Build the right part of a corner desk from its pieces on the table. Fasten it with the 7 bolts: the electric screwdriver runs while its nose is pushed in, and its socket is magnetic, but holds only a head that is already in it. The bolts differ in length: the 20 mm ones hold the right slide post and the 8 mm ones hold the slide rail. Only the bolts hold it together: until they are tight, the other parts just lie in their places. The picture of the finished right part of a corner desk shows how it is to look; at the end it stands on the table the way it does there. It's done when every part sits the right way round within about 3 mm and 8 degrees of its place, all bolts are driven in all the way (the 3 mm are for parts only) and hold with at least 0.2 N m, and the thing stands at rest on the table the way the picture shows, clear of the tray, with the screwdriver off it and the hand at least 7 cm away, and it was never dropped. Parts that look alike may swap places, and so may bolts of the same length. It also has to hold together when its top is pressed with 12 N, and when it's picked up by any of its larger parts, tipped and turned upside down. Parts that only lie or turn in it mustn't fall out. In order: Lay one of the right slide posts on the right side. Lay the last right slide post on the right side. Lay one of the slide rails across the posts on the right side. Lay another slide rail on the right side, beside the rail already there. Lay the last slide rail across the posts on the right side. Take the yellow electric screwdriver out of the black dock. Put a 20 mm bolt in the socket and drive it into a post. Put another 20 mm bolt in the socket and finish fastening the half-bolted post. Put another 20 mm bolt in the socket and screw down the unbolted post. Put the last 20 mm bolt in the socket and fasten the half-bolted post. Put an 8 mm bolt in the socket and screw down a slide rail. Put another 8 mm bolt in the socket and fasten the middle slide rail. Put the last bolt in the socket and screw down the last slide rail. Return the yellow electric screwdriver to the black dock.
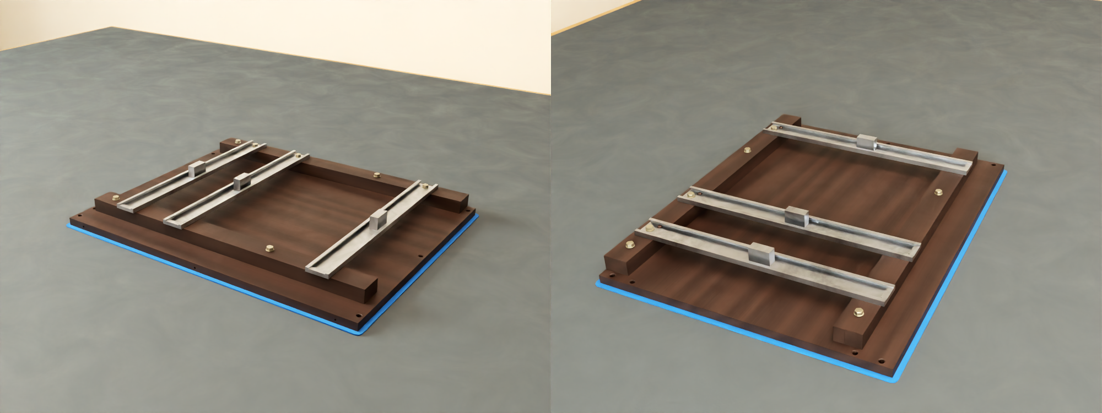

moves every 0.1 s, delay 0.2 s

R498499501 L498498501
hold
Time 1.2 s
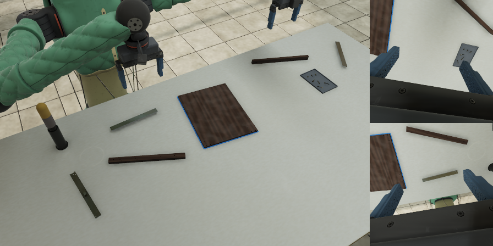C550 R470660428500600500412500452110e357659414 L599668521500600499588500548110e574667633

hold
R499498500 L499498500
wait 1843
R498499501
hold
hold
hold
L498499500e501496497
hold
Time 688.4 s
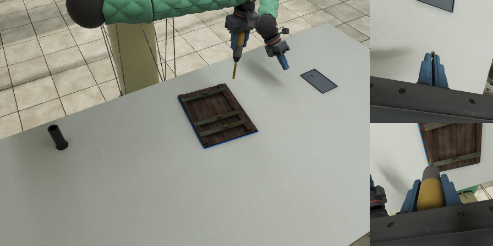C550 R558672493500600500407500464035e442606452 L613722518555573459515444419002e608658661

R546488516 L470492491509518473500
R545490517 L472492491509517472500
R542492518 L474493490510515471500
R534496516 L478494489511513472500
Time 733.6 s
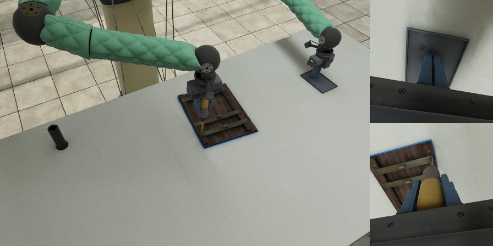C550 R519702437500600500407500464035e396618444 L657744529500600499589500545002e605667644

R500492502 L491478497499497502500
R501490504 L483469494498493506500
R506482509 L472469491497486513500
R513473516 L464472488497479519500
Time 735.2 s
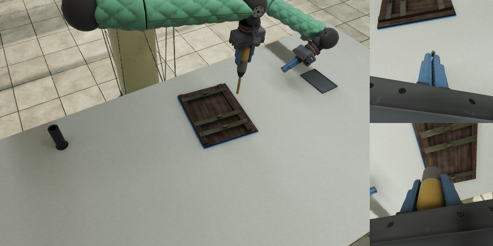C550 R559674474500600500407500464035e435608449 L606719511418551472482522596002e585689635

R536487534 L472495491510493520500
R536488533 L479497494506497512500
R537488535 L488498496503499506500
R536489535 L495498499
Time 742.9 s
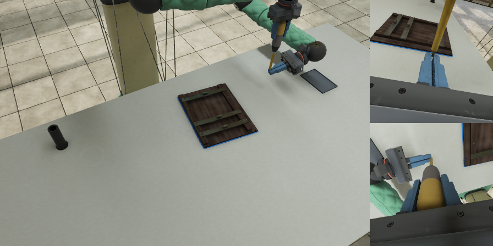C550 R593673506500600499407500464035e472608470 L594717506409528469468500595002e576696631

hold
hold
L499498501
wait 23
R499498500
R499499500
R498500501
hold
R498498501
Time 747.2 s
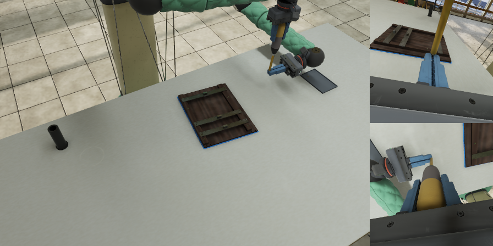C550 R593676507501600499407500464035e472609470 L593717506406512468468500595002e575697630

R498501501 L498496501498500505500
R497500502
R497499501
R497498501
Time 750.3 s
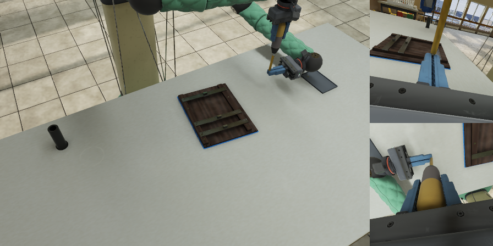C550 R593675507500600499407500464035e472609470 L593717506405501468468501595002e572698627

R498501500
R498503500
R498503501
R499503501
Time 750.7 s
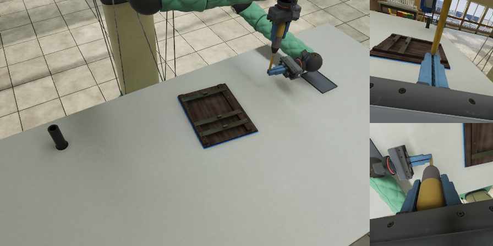C550 R593675507500600499407500464035e472609470 L593717506405501468468501595002e572698627

R498502502
hold
R497500501
R498499500
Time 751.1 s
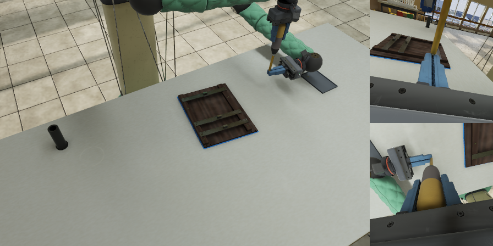C550 R593676507500600499407500464035e472609470 L593718506405501468468500595002e572698628

R498498500
R498498500
hold
hold
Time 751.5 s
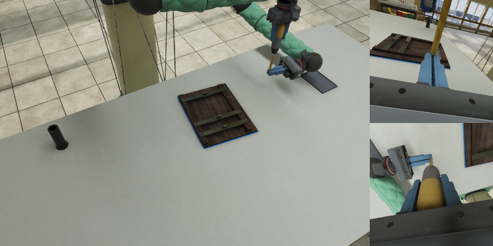C550 R593675507500600499407500464035e472609470 L593717506405501468468501595002e572698627

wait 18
R498499500
R498493500
R498485501
R499480500
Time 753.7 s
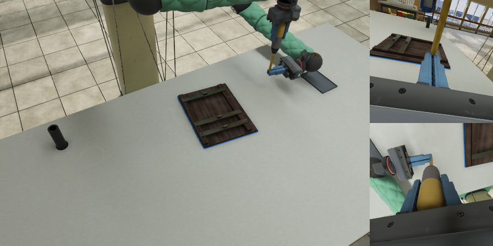C550 R593675506500600499407500464035e472609470 L593717506405501468468501595002e572698627

R499478499501499500500
R499483500
hold
hold
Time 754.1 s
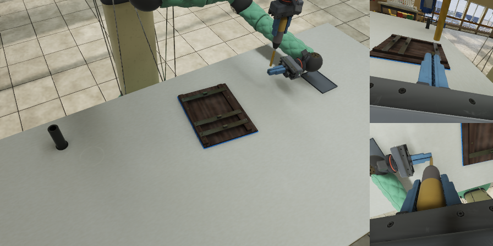C550 R593668506500600500407500464035e472605469 L593717506405500468468501595002e572698627

hold
hold
hold
hold
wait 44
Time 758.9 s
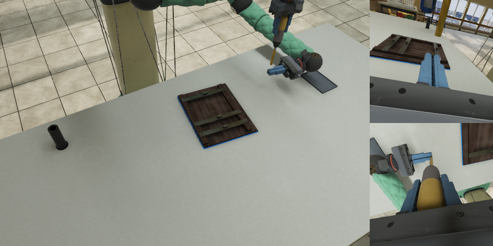C550 R593668506500600500407500464035e472605469 L593717506405500468468501595002e572698627

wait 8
R498502500 L499498501501500497500
R499508501 L499498501502500494500
R499511501 L500498501503500491500e513491500
R499511501 L500499501504499488500
R498506501 L500498501505499486500
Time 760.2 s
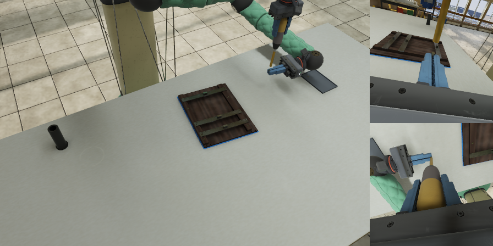C550 R594671506500600500407500464035e472607470 L593717506406509468468500595002e575697630

L500498501505500486500
R498497501 L500497501504500489500
L499498501502500492500
L499498501501500495500
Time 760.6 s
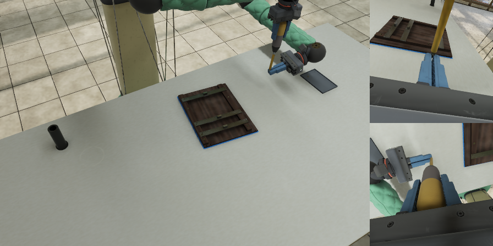C550 R593673506500600500407500464035e472608470 L594717506409528469468500595002e580693634

hold
hold
hold
hold
hold
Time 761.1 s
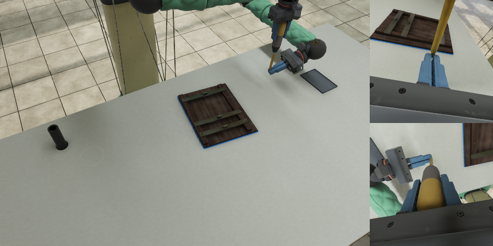C550 R594674506500600500407500464035e472608470 L594717507410532469468500595002e581692635

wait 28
R498498501
R497498501 L499499501
R497499501
hold
R498499500
R498499500
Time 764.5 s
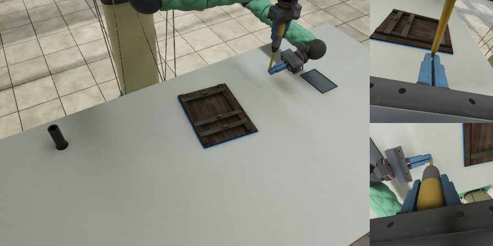C550 R593674506500600500407500464035e472608470 L594717507410532469468500595002e581692635

R498500500
R498500500
R498501500
R499502501
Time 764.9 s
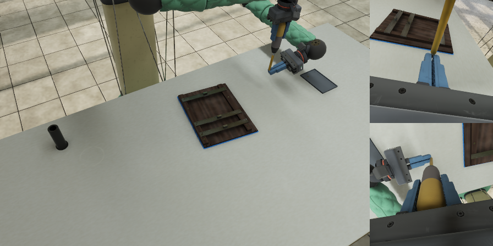C550 R593675506500600500407500464035e472609470 L594717507410532469468500595002e581692635

L499496500499500503500
R498501501 L498496500497500509500
R497501501 L497497499496500513500
R497501500 L497497500495500514500
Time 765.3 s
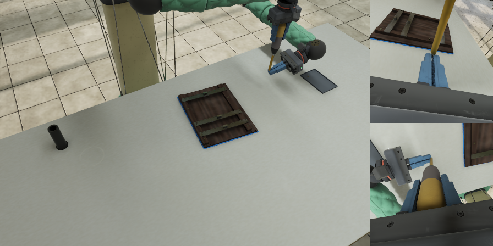C550 R593675506500600500407500464035e472609470 L594718507410531469468500595002e581692635

L497496500495500514500
R499500500 L497497500495500515500
R499500501 L498497500496500512500
hold
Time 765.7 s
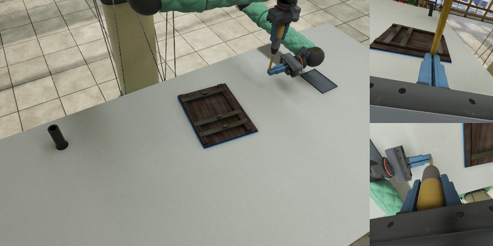C550 R593676506500600500407500464035e472609470 L593717506406509468468500595002e575697629

R498499502
R498498501
R498497501
R498497501 L498497500500500501500
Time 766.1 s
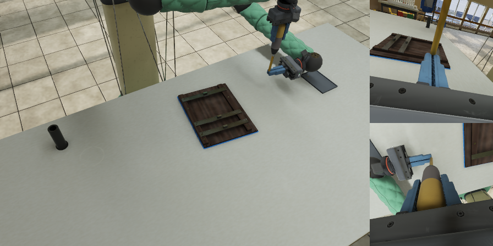C550 R593676506500600500407500464035e472609470 L593717506405501468468500595002e573698628

R498497501
L499498501
L499498501
hold
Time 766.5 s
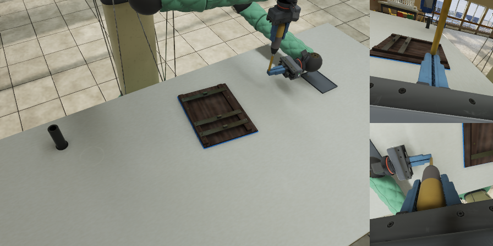C550 R593675506500600499407500464035e472609470 L593717506405500468468500595002e573698628

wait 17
L499498500500500500515
L499498500500500500511
hold
L498499501
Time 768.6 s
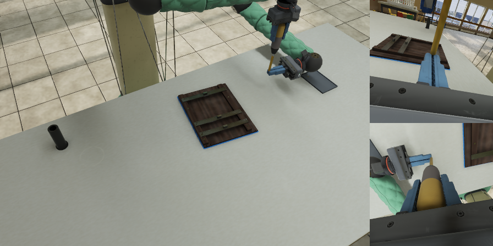C550 R593676506500600500407500464035e472609470 L593717506405500468468500595017e573698628

hold
hold
hold
hold
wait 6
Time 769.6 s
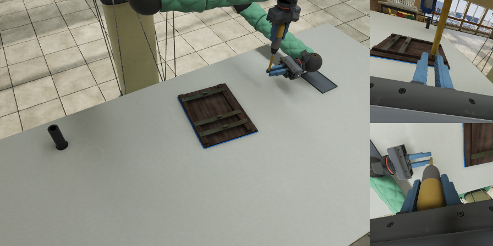C550 R593676506500600500407500464035e472609470 L593717506405500468468500595013e573698628

hold
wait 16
L501498501
L504497503
R496494498 L509496505e510492492
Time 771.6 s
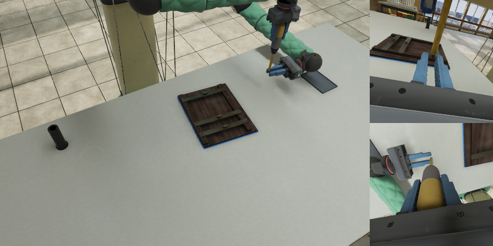C550 R593676506500600500407500464035e472609470 L593717506405500468468500595013e573698628

R490489495e498503499 L515494506e519485495
R481487488 L524492510502500497500e527479498
R468490480 L534493515507499492500
R459493474500501500500 L540495518513499485503
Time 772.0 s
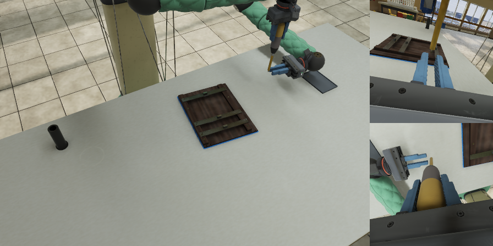C550 R591674505500600500407500464035e470609468 L597716508405500468468500595013e577695629

R455497471 L541498519518498479500
R455500471 L539501519521496475500
R455503470 L538504519522495473500
R455504471 L535505518521494473495
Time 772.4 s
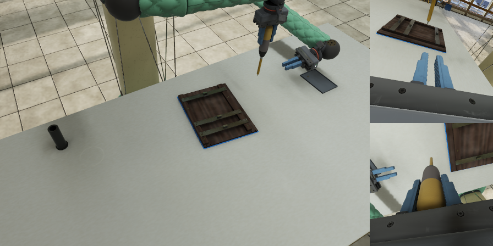C550 R576672495500600500407500464035e455608458 L613715515408524469465490593015e590684636

R455505470 L533506517521492473500
R455506469 L531506516520490473500
R455507471 L530507516518489473500
R455508471 L530508516517489472500
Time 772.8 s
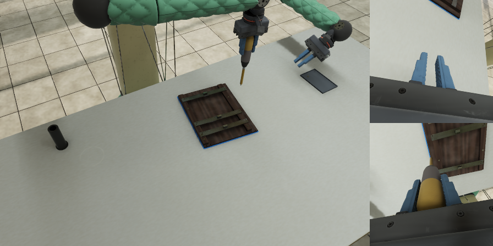C550 R555675480500600500407500464035e430608448 L630719523432570477448476582011e605667647

R458509471 L529508515516488471500
R458511470 L528509514514487471500
R458513471 L525510513512488473500
R458516472 L520511511509490477500
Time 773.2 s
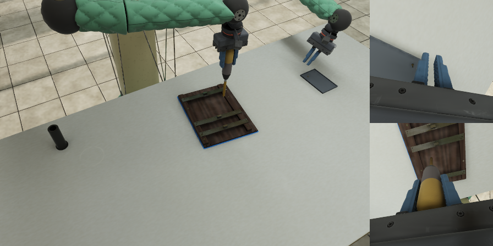C550 R537680467500600500407500464035e411610444 L644723530470595490426484565011e610658653

R459520473 L513512507506493484500
R464521477 L505510504503496492500
R473519483 L501504501501499497500
R483516489
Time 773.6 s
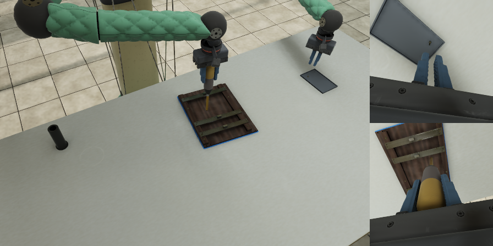C550 R520688455500600500407500464035e394613442 L651728534499600500415499553011e610657653

R491513494 L499499501
R496508498
hold
hold
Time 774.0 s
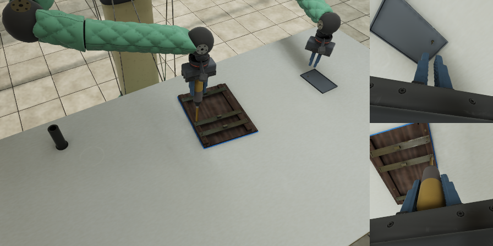C550 R514696450500600500407500464035e390615443 L652729534500600500415500553011e610657653

hold
hold
hold
hold
hold
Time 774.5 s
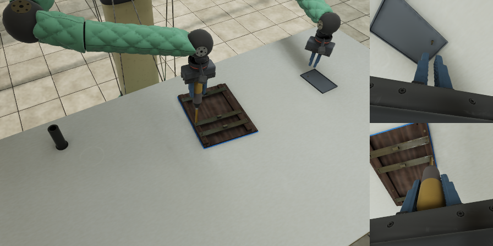C550 R514697450500600500407500464035e390615443 L652729534500600500415500553011e610657653

hold
hold
hold
hold
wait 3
